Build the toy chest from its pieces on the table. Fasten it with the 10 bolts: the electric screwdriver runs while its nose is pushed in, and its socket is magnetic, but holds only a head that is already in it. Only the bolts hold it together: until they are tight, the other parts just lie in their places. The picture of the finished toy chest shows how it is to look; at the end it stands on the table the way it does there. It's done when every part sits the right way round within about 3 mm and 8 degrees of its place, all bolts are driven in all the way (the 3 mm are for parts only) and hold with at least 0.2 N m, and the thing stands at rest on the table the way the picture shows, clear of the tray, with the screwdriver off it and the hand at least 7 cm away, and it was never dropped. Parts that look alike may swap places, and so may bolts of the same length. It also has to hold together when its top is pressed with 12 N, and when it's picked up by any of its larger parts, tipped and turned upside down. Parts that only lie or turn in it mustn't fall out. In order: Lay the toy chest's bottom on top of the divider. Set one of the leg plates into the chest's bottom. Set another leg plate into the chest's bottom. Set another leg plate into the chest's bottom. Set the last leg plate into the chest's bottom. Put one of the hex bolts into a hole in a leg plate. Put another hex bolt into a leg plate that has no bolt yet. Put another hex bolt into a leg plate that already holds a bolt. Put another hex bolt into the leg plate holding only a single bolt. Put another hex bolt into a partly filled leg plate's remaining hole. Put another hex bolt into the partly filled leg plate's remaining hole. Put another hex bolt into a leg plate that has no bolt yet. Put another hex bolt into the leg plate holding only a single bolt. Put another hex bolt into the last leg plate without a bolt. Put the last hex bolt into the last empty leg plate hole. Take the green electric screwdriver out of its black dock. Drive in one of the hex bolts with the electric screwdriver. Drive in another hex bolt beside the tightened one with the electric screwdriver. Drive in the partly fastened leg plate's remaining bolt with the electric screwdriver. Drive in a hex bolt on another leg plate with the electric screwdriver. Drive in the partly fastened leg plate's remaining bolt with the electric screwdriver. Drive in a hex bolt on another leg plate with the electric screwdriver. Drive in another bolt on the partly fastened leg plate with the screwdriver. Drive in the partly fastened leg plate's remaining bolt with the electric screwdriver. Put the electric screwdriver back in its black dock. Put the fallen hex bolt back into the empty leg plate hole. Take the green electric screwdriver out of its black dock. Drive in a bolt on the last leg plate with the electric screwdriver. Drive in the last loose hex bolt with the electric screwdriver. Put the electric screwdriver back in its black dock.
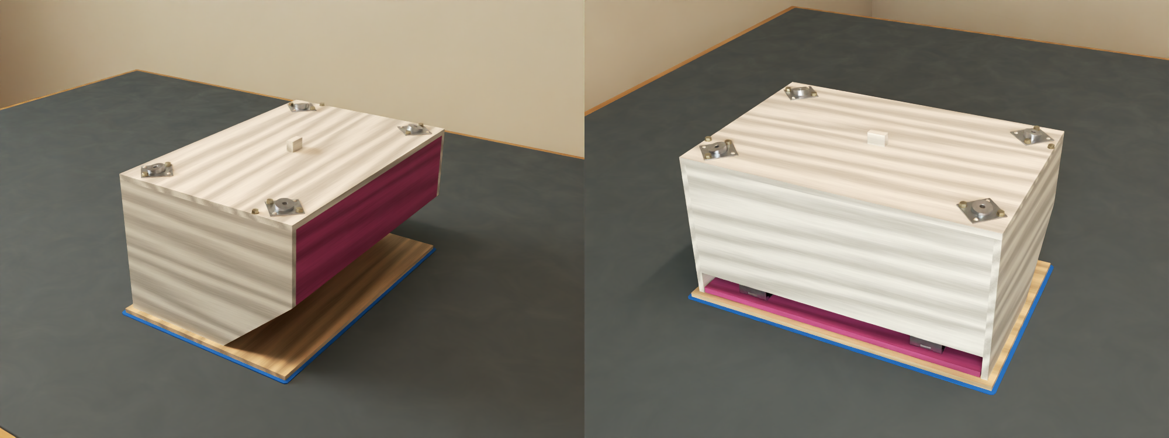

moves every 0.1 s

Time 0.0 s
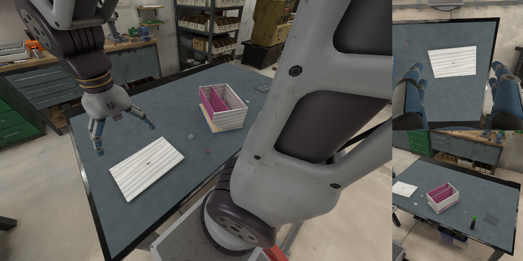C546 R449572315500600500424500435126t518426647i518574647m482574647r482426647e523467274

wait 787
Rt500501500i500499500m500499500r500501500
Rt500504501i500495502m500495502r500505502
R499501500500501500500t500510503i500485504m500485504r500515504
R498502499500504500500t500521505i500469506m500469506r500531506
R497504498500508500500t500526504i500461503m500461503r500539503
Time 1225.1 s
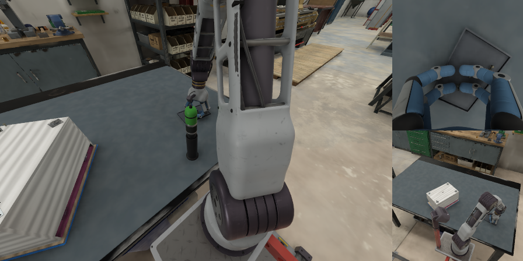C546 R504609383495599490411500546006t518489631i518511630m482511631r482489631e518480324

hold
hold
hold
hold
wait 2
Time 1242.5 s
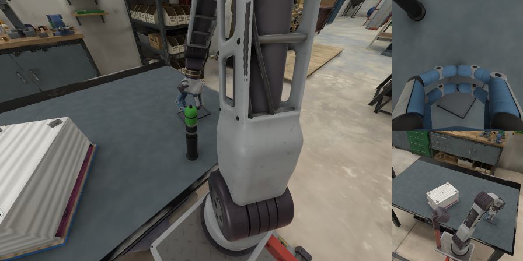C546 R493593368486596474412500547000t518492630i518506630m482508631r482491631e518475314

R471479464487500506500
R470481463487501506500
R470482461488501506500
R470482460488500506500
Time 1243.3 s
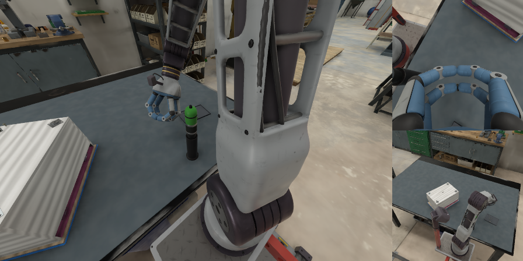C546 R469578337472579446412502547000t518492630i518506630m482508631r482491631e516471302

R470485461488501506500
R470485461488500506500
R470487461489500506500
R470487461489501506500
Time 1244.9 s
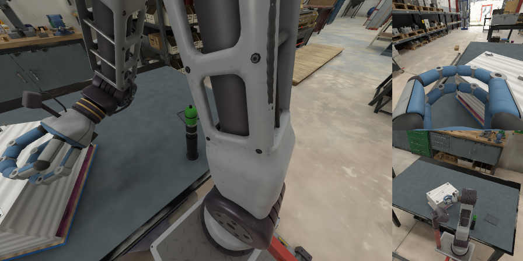C546 R421557273455522414412504547000t518492630i518506630m482508631r482491631e501471292

R473494466488501506500
R477495469489501505500
R482498476491501504500
R488499482494501503500
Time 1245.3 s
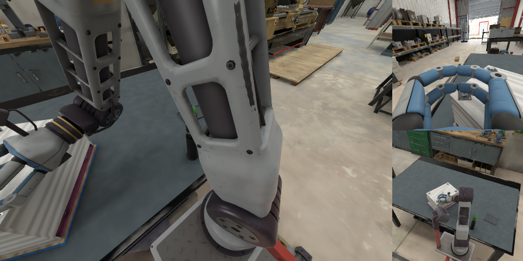C546 R413554262453507412412505548000t518492630i518506630m482508631r482491631e493473291

R493500490
R497500495
hold
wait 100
R500502501
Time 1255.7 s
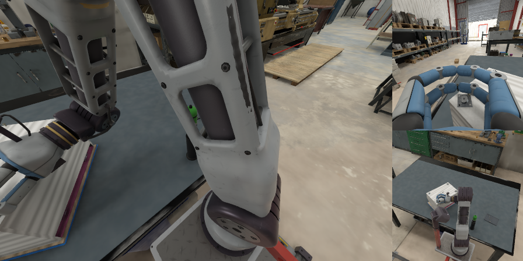C546 R412554260452506412412505548000t518492630i518506630m482508631r482491631e491474290

R501503502
R502505504501500500500
R502507505502500499500
R502510505
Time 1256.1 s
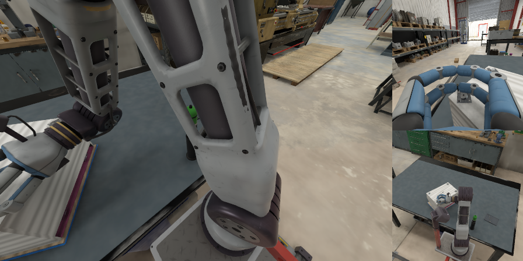C546 R412556261452507412412505548000t518492630i518506630m482508631r482491631e490474292

R502510504501500499500
R501509502
R500506500
R500504500
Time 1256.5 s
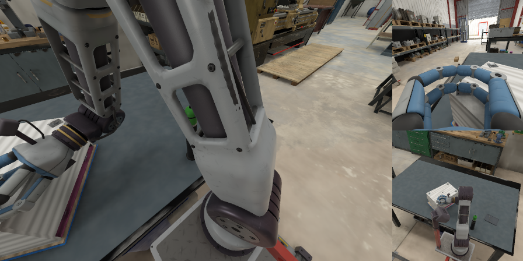C546 R412560262452508412412505548000t518492630i518506630m482508631r482491631e488476293

R500502500
R500501500
hold
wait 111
R500501500501500500500
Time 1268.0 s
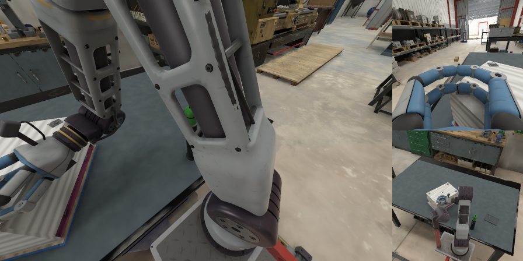C546 R413560262452508412412505548000t518492630i518506630m482508631r482491631e488476293

R501502501502500499500
hold
hold
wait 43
R500501500
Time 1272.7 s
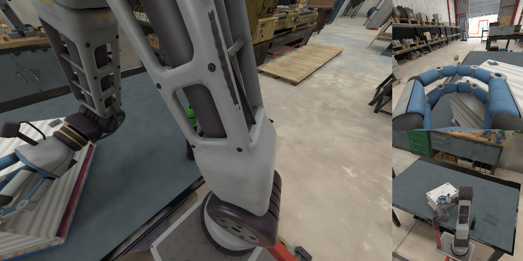C546 R413561262452510413413505548000t518492630i518506630m482508631r482491631e488475293

R500502500
R500504500e500504500
R500505500
R500503500
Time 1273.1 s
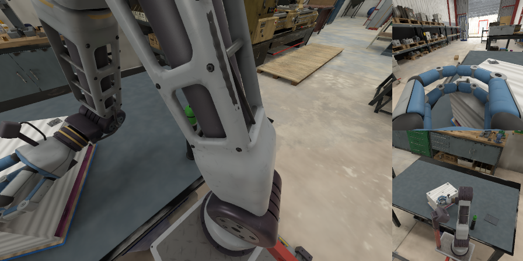C546 R413562262452510413413505548000t518492630i518506630m482508631r482491631e488476293

hold
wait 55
Rt500499500i500501500m500498498r500502498
Rt500497500i500504500m500502499r500499499
Rt500496501i500506501m500504500r500497500
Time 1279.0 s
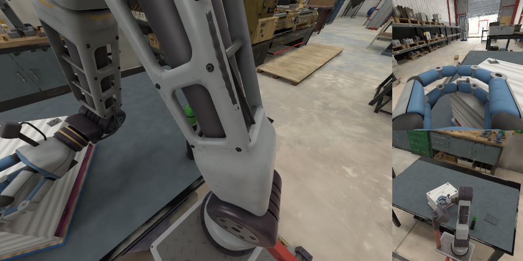C546 R413561262452510413413505548000t518491630i518507630m482508630r482491630e488476293

Rt500496501m500505500
Rm500503501
Rm500501500
hold
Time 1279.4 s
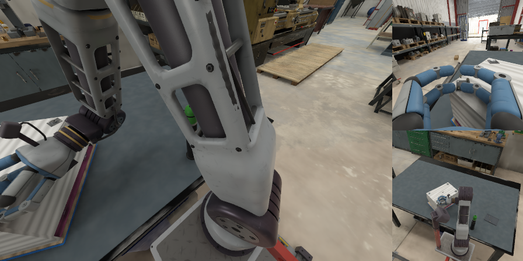C546 R413561262452510413413505548008t518487631i518512630m482512631r482488631e488476293

hold
hold
hold
hold
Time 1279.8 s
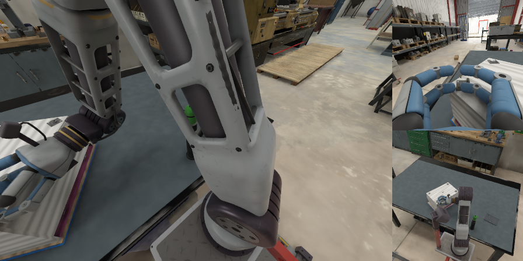C546 R413561262452510413413505548009t518487631i518512630m482512631r482488631e488476293

hold
hold
hold
hold
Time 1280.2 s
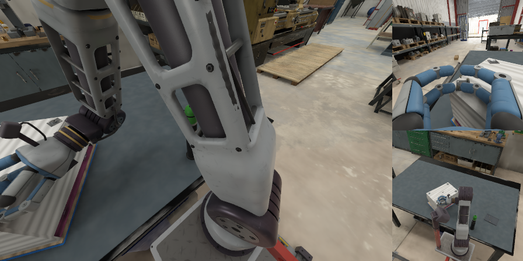C546 R413561262452510413413505548009t518487631i518512630m482512631r482488631e488476293

hold
hold
hold
hold
